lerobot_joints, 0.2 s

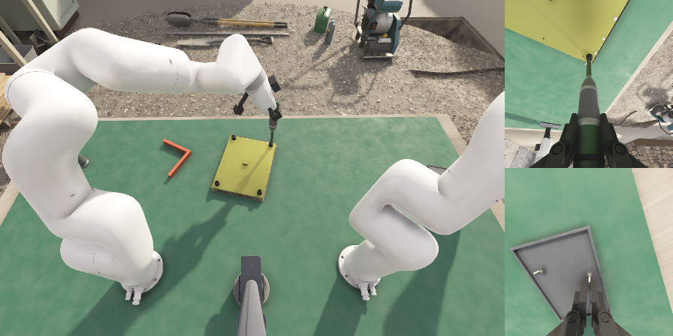R joints -46 25 -10 117 2 43 -27, 332 -743 36, -9 5 -99, -50 -87 0, 5. L joints 9 18 31 108 14 36 129, 517 -84 213, 10 -45 -89, 98 20 0, 29. Camera -90 -1 795, 55 -1 -84, -2 -100 0
{"right_j1.pos": -46.5, "right_j2.pos": 25.3, "right_j3.pos": -9.6, "right_j4.pos": 117.2, "right_j5.pos": 2.5, "right_j6.pos": 43.3, "right_j7.pos": -27.4, "right_grip.pos": 6, "left_j1.pos": 9.3, "left_j2.pos": 17.8, "left_j3.pos": 31.4, "left_j4.pos": 108.3, "left_j5.pos": 14.0, "left_j6.pos": 35.7, "left_j7.pos": 129.4, "left_grip.pos": 33}

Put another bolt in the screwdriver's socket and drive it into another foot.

{"right_j1.pos": -46.5, "right_j2.pos": 25.6, "right_j3.pos": -9.6, "right_j4.pos": 117.3, "right_j5.pos": 2.5, "right_j6.pos": 42.9, "right_j7.pos": -27.4, "right_grip.pos": 9, "left_j1.pos": 9.3, "left_j2.pos": 17.8, "left_j3.pos": 31.4, "left_j4.pos": 108.4, "left_j5.pos": 14.1, "left_j6.pos": 35.6, "left_j7.pos": 129.3, "left_grip.pos": 0}
